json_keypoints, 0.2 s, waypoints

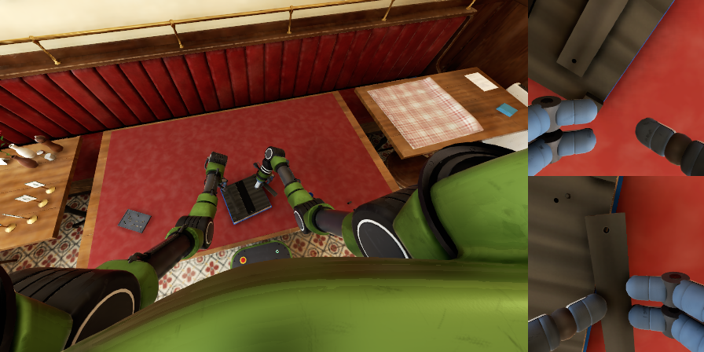R 492 -110 815, 0 -1 -100, 50 -87 1, 13, tips 0 -15 129, 12 15 131, -12 15 131. L 505 147 824, 0 -1 -100, -64 77 -1, 26, tips 0 22 130, 12 -21 130, -12 -21 130. Base. Camera 95 -14 1737, 43 -10 -90, -23 -97 0
{"right": {"points": [491.8, -108.6, 934.8, 483.2, -95.8, 814.7, 499.9, -124.7, 815.0], "thumb": [0.0, -15.0, 128.6], "index": [11.5, 15.4, 130.6], "middle": [-11.5, 15.5, 130.5]}, "left": {"points": [504.8, 147.9, 943.9, 490.6, 164.2, 823.7, 520.1, 129.2, 824.2], "thumb": [0.0, 22.0, 129.6], "index": [11.5, -21.0, 130.3], "middle": [-11.5, -20.7, 130.0]}, "base": [0.0, 0.0, 0.000]}

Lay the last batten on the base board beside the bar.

{"right": {"points": [488.4, -73.9, 928.6, 485.8, -64.2, 808.6, 490.5, -83.7, 808.6], "thumb": [0.0, -6.1, 123.5], "index": [11.5, 8.6, 127.5], "middle": [-11.5, 8.6, 127.4]}, "left": {"points": [505.3, 147.7, 943.8, 491.1, 164.1, 823.6, 520.6, 129.0, 824.0], "thumb": [0.0, 21.9, 129.0], "index": [11.5, -21.1, 130.2], "middle": [-11.5, -21.1, 130.0]}}
